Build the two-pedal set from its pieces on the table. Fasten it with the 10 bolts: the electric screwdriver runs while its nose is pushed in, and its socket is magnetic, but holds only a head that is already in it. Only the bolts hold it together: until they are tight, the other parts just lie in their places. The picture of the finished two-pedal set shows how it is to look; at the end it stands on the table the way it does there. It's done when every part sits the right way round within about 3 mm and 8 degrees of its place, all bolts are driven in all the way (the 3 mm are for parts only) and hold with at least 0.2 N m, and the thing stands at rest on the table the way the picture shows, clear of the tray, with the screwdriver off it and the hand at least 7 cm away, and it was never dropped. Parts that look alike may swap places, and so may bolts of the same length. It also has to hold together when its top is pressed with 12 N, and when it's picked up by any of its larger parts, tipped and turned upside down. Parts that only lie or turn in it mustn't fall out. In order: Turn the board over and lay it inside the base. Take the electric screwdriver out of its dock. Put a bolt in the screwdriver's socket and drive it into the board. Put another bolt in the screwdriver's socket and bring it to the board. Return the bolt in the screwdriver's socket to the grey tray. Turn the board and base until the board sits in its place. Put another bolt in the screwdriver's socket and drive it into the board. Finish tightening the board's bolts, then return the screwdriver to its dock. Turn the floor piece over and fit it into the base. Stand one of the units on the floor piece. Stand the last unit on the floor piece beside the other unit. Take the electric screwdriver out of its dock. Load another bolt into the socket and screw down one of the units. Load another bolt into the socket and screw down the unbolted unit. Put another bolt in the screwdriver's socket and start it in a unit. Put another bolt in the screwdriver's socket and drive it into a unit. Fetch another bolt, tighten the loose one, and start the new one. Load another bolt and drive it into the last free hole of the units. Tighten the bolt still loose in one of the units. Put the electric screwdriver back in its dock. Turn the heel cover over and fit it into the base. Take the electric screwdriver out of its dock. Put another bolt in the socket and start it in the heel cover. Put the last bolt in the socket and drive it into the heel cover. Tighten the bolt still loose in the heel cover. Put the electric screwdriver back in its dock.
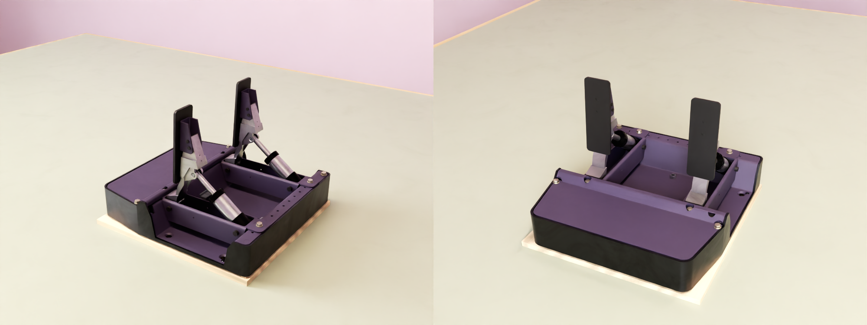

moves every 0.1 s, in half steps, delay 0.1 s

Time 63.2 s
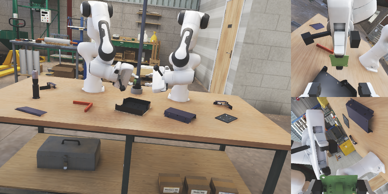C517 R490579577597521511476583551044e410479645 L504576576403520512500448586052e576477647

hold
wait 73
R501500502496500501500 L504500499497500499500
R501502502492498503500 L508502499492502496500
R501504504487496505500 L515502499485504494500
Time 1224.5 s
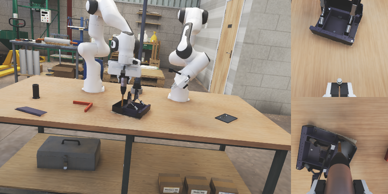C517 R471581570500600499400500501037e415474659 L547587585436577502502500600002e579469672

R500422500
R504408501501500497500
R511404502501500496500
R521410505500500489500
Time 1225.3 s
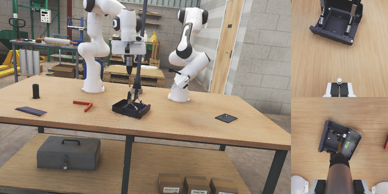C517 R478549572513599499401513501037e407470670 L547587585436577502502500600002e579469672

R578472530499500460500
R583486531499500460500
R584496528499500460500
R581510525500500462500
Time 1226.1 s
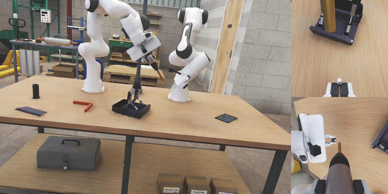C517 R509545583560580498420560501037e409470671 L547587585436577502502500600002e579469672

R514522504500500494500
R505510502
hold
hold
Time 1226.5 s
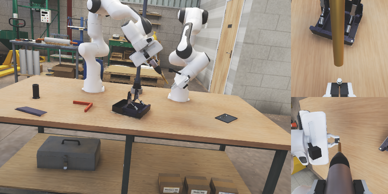C517 R515551585566575499425566501037e413471669 L547587585436577502502500600002e579469672

hold
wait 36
R502500499
R506500498
R510504499
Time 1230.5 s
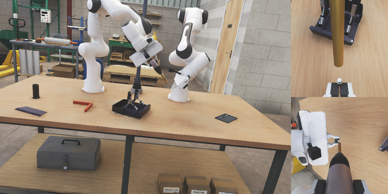C517 R515552585566575499425566501037e413471669 L547587585436577502502500600002e579469672

R513506500
R513508500
R509506501
R507508502
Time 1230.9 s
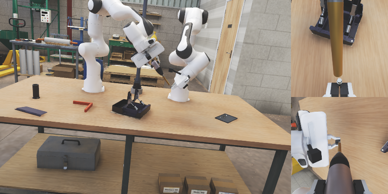C517 R517553584566575499425566501037e415472667 L547587585436577502502500600002e579469672

R504506501
R503504501 L500498500
hold
hold
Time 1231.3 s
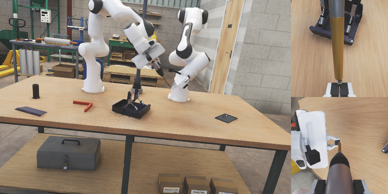C517 R518555585566575499425566501037e416472667 L547587585436577502502500600002e579469672

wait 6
R502498499
R504498501
R504500501
R504502501
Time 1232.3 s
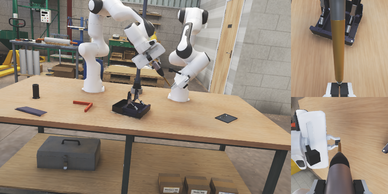C517 R519555585566575499425566501037e416472667 L547587585436577502502500600002e579469673

hold
R503500501
R502500499
R503502501
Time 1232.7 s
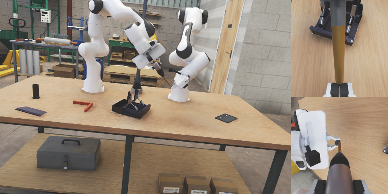C517 R519555585566575499425566501037e416472666 L547587585436577502502500600002e579469673

R503504501
R504506501
R506508500
R507508502
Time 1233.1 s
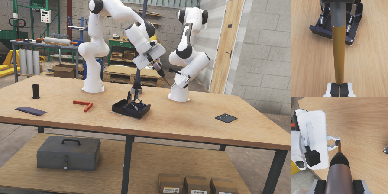C517 R520556585566575499425566501037e417472666 L547587585436577502502500600002e579469672

R507508502
hold
R507506502
hold
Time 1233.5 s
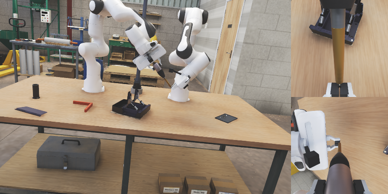C517 R520556585566575499425566501037e417473665 L547587585436577502502500600002e579469672

R507504502
R507504502
hold
hold
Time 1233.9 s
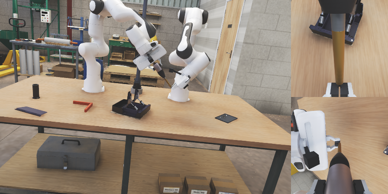C517 R521557585565576499424566501037e418473665 L547587585436577502502500600002e579469672

R503502501
R501500502
R501498502
R501498502
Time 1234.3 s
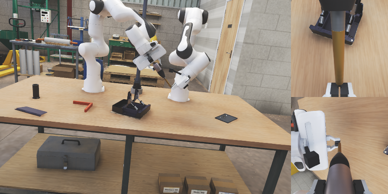C517 R520556585566575499425566501037e418473665 L547587585436577502502499600002e579469672

hold
hold
hold
hold
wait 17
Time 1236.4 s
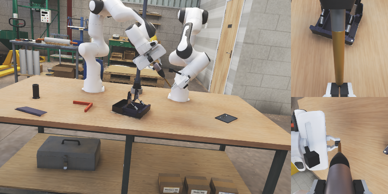C517 R520556585566575498425566501037e417473666 L547587585436577502502500600002e579469672

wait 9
L497500499500500500515
L497500499500500500509
hold
hold
hold
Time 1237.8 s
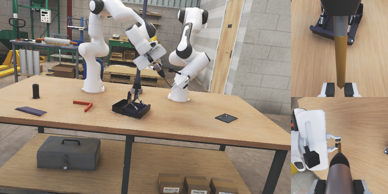C517 R521557585566575498425566501037e418473665 L547587585436577502502500600011e579469672

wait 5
L500502500
R498498501 L502506499
L506510500
R496494501 L513514500500498500500
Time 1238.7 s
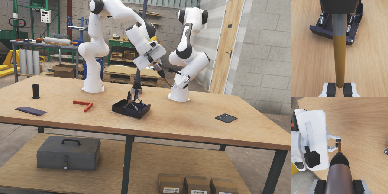C517 R521557585566575498425566501037e417473665 L547588585436577502502500600011e579469672

R491492499 L524518502501496497506
R486490496501500502500 L542524505506490494500
R483494493500500506500 L558528507513484489500
R477504483499500515500 L574528510518476485500
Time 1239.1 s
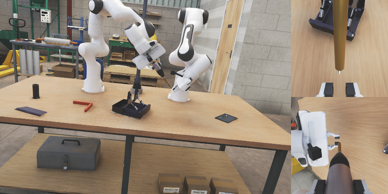C517 R519556585566575499425566501037e416472666 L550591585437578501500499600017e579470670

R469518473500500525500 L585526513519470483500
R462536458500500538500 L591530513521466480500
R458550447500500549500e532518465 L592532515523466479500
R459562442501500552500 L594532516520464478500
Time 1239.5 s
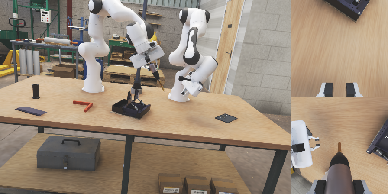C517 R513559579549587499413549501037e417473663 L569598588447585500477485596017e581470668

R462564445499500553500 L594532516518464479500
R465560453499500547500 L592532515516464480500
R473550465500500536500 L594532516516462478500
R484536478500500523500 L596532515514462478500
